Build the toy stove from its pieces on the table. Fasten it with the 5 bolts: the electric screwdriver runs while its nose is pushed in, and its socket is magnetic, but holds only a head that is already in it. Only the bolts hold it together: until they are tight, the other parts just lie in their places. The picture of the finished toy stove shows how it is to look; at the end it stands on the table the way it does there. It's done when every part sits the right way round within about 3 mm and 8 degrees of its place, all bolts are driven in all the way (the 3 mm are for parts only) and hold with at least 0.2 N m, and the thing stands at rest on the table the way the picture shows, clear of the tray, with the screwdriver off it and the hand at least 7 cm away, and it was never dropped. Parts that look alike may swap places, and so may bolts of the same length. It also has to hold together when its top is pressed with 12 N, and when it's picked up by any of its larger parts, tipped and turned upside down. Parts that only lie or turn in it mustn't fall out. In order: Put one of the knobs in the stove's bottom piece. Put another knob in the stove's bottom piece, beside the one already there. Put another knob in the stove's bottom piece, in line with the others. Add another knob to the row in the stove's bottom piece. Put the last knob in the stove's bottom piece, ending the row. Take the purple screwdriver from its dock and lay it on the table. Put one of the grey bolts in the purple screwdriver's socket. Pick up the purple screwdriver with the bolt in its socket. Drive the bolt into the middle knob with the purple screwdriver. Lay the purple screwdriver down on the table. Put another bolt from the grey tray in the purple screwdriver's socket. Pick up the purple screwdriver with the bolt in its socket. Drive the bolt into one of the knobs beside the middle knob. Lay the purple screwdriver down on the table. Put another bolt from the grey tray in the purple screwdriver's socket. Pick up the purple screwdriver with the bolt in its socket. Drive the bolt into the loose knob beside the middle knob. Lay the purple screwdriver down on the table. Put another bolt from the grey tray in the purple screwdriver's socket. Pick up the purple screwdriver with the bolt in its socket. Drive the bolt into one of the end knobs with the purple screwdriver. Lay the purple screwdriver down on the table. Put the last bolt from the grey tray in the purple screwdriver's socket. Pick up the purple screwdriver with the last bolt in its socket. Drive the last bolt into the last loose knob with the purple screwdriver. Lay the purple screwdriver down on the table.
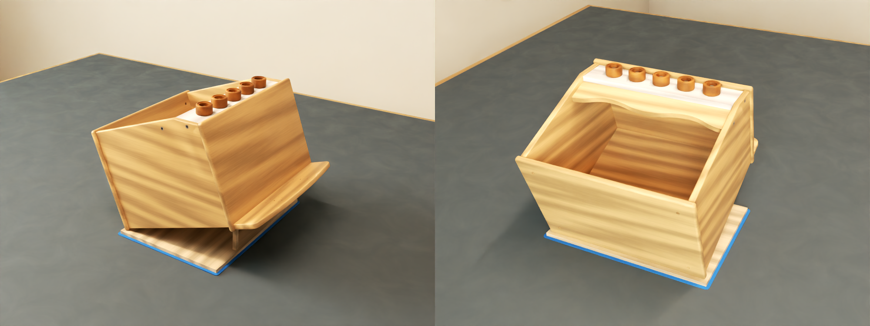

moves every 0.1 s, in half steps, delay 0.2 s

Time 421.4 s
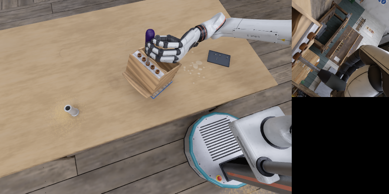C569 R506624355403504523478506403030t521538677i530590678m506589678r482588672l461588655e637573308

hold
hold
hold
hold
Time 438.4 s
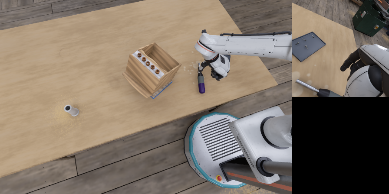C569 R591682362493599508599507491054t521518677i521623678m509562605r486557594l470555585e634572301

R528502534503516495500t501507487i501488485
R526504533503516495500i502488480
R528504534503516495500t502506491i502490487
R528504534503516495500t502511493i502490494
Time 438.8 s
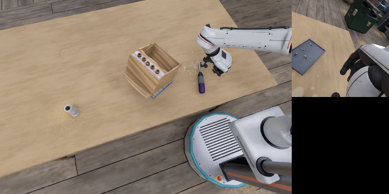C569 R596683369498599510598504479033t522529662i522605666m509562605r486557594l470555585e633574306

R528504534502516494500t501511495i501490499
R528506534502516497500t500507499i501488500
R527508531502516497500t500503500i501488500
R527508531503514495500t500504500i500495500
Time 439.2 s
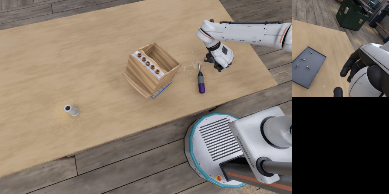C569 R602684377504599511594500467016t524540654i524592657m509562605r486557594l470555585e632578312

R526508533503514495500t500508500i500495500
R526510533503516495500t500509500i500497500
R526514530503514495500t501499499i501496498
R522516528502512497500t501503497i502491496m500500497r500501497l501501497
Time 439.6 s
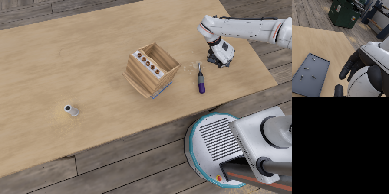C569 R607686385508599512590498456005t524547655i525584657m509562605r486557594l470555585e631582319

R520518524502510497500t501509495i502487493m500500495r500500496l501501496
R519520522502510497500t501512495i502488494r500500496
R515520517t501508498i501494498m500500495r500500496l501501496
R511518512503504499500t499498503i498509505m500500503r500500503l500500503
